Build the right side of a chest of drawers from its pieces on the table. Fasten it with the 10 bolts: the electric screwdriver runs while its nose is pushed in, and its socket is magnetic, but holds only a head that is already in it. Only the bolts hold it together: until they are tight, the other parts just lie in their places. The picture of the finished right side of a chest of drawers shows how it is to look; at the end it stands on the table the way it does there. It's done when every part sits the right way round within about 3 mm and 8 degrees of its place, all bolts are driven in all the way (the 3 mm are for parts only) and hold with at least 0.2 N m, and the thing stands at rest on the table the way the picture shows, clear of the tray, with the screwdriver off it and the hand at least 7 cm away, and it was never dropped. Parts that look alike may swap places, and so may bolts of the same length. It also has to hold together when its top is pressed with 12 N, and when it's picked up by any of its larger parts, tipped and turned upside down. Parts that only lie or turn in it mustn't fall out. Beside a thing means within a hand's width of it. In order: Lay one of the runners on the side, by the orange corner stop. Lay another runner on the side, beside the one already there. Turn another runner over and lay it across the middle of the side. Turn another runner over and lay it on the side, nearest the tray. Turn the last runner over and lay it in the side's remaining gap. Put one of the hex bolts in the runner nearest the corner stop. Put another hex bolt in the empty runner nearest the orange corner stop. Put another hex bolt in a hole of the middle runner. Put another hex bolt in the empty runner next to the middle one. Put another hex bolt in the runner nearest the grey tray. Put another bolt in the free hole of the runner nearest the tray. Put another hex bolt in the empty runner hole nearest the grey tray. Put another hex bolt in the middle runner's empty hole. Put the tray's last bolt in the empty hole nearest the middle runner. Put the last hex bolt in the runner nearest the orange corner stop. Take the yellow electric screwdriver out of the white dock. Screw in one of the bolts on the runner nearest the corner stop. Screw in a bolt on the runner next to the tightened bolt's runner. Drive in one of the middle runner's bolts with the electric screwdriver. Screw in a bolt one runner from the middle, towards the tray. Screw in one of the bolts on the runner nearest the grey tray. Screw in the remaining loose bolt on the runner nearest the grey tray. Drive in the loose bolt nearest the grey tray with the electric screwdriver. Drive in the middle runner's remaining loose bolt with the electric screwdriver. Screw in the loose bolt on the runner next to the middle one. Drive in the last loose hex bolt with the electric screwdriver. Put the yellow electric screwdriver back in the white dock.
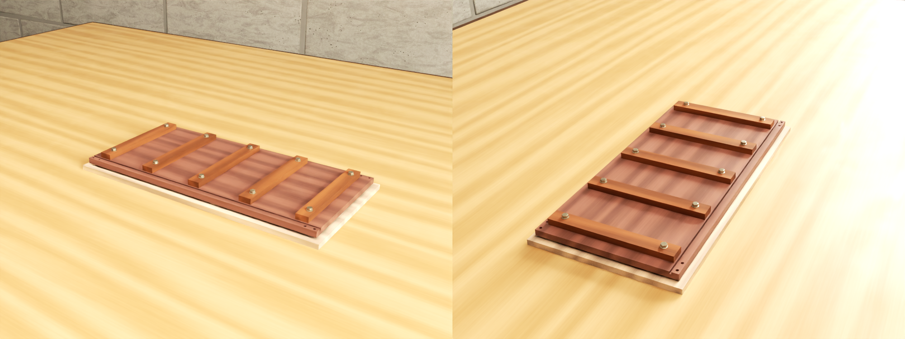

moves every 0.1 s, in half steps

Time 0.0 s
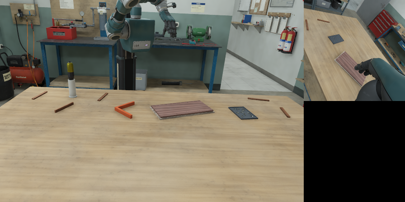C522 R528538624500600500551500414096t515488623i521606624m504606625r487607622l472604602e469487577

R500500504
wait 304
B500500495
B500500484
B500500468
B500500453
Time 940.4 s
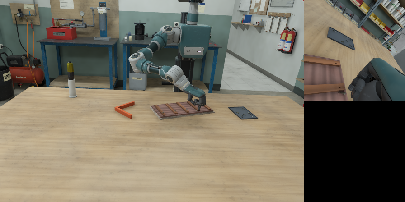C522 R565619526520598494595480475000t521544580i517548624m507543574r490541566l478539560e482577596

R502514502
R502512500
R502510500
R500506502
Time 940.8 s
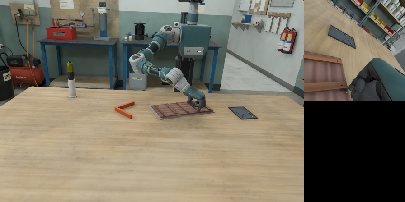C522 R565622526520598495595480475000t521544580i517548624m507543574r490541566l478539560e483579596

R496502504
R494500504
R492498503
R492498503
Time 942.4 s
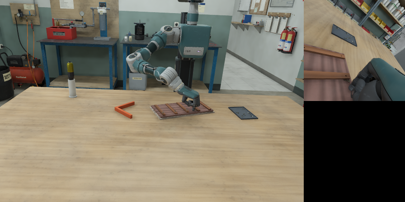C522 R558622528520598494595480475000t521544580i517548624m507543574r490541566l478539560e478579600

R504488502
R504478496
R501466488
R497462480
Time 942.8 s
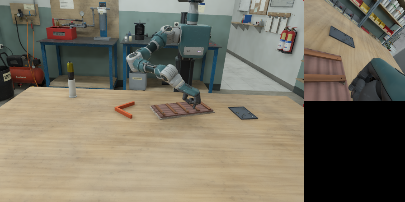C522 R559618527520598494595480475000t521544580i517548624m507543574r490541566l478539560e478577599

R494462476
R495470480
R497482490
R500494498
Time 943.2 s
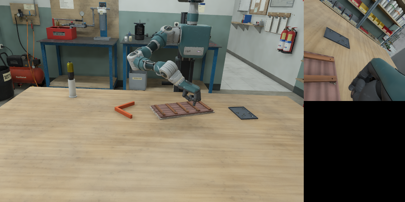C522 R557612523520598495595480475000t521544580i517548624m507543574r490541566l478539560e480575596

hold
R502498502
hold
Rt501500501i500501501
Rt500500511i499512503
Rt498488533i498526504
Rt494461543i497545502l501500500
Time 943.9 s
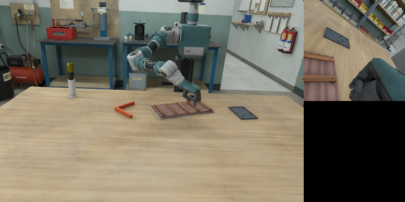C522 R557612523520598494595480475000t521544593i517556627m507543574r490541566l478539560e480575596

Rt495449532i499546498
Rt497457512
Rt499477499i500519495
Rt500489498i500510497
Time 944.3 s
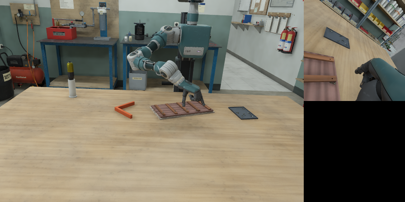C522 R557612523520598494595480475062t516493624i515598626m507543574r490541566l478539560e480575596

hold
hold
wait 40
R502498502
R502496502
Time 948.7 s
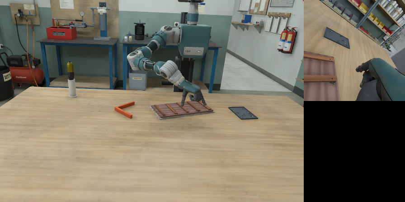C522 R557612523520598494595480475071t516488623i515603624m507543574r490541566l478539560e480575596

hold
hold
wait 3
Rt500502501i499500500
Rt501519502i499487503
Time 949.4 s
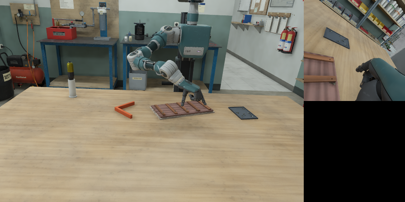C522 R557612523520598494595480475070t515489623i515603625m507543574r490541566l478539560e480574596

Rt503544491i500466504
Rt505555466i502455502
Rt506540457i503459497
Rt493506460i502475496
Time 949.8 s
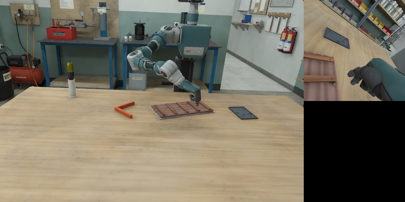C522 R557612523520598494595480475000t537574606i515560627m507543574r490541566l478539560e480574596

Rt487477474
Rt484472478
Rt484471479
Rt489470475i501493498l499500500
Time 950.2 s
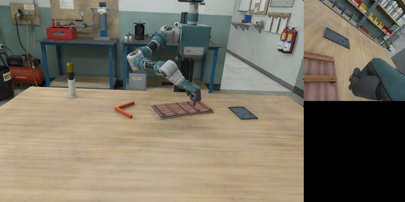C522 R557612523520598494595480475000t530565588i518544623m507543574r490541566l478539560e480574596

Rt493472487
Rt493487495i499506503
Rt492487497
Rt491488495
R504500504t493490496
R511500511t493490496
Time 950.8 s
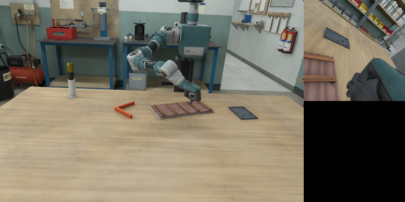C522 R557612523520598494595480475000t530557586i520530617m507543574r490541566l477539560e480575596

R519502521e494498504
R528514530500502500500t491488497
R530528534t493490496
R524536528
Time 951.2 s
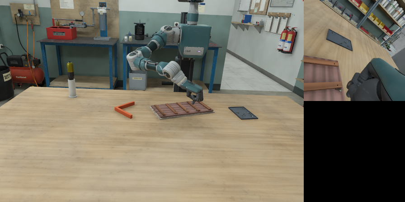C522 R562615528519598494595480474000t530557586i520530617m507543574r490541566l477539560e479575598

R515532517
R508518505
Rt492488495
Rt493490497
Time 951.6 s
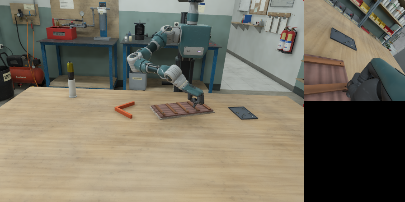C522 R564619529520598494595480474000t530557586i520530617m507543574r490541566l477539560e479578599

Rt492488495
Rt493490496
Rt492488495
Rt493490497
Rt491488497
Rt492489495
Rt493490496i498513506
Rt492488497
Rt493490496
hold
Ri497516509
hold
Rt492489495
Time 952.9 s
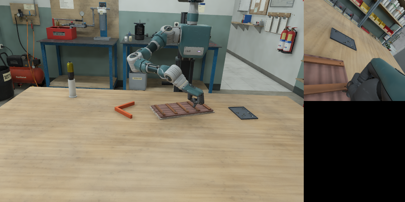C522 R564619529520598494594480474000t530556586i520529616m507543574r490541566l477539560e479578599

Rt493490497
Rt492489495i498513506
Rt493490496
Rt492488497
Rt493491496i498514507
Ri498513507
Rt493490495i498515508
Ri498513507
Ri498512506
hold
Rt492489495
Rt493490496
Rt493490495
Rt492488497
Rt492489495
Rt493491496
Rt492489497
Rt493491495
Rt492489494
Rt493491495
Rt493491496
Rt493490495
Rt492488497
Rt492489494
Rt492489497
Rt492489494
Rt493491496
Rt493491495
Rt492489497
Rt493491495
Rt493491496
Rt492489495
Rt493491495
Rt492489497
Rt493491495
Rt492489497
Rt492489494
Rt493491495
Rt493491496
Rt492489497
Rt493491495
Rt493491496
Rt492490494
Rt493491495
hold
Rt492489496
Rt492489494
Rt493491495
hold
Rt493491496
Rt492489497
Rt493491495
Rt492490494
Rt493491496
Rt492490494
Rt493491496
Rt492490494
Rt493492495
Rt492490496
Rt493492495
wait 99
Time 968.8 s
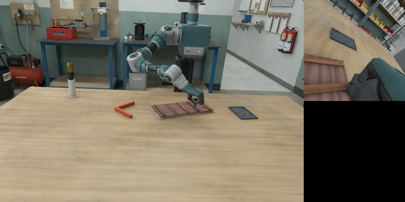C522 R564619529520598494594480474000t530555587i520533618m507543574r490541566l477539560e479578599

R500490502
R500478502
R500470502
R500470502
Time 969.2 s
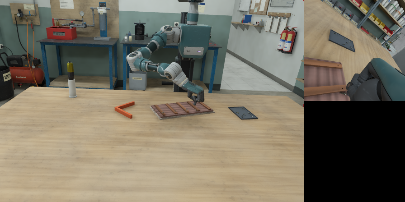C522 R563615530520598494595480474000t530555587i520533618m507543574r490541566l477539560e479576598

R500478500
hold
R502498502
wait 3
R502500502t493492500i498512505
Rt493488514i496532510
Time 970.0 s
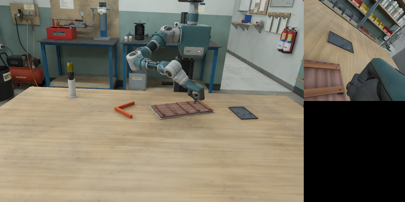C522 R563613529520598494594480474000t530555587i520533618m507543574r490541566l477539560e478575598

Rt492470533i495553510l501500500
Rt489441537i496564507
Rt489439529i498557499
Rt491459506i500528495
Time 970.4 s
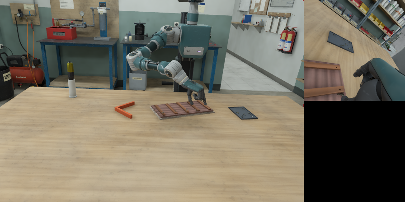C522 R563613529520598494594480474046t521507627i515593627m507543574r490541566l478539560e478575598

Rt494481497
hold
hold
Rt500506501i500496501
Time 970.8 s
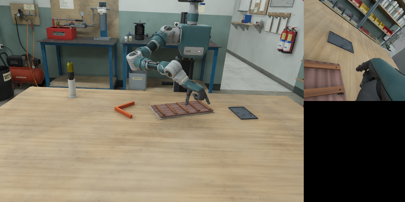C522 R563613529520598494594480474070t515489623i515605624m507543574r490541566l478538560e478575598

Rt500513501i500490501
Rt500514500i500489501
Rt500512495i500487496
Rt500511489i500487489
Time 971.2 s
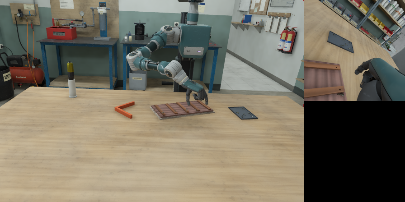C522 R563613529520598494594480474049t515504623i515592625m507543574r490541566l478538560e478575598

Rt500512484i500487483
Rt501510486i501489486
Rt501511492i501490493
Rt501510497i501490498
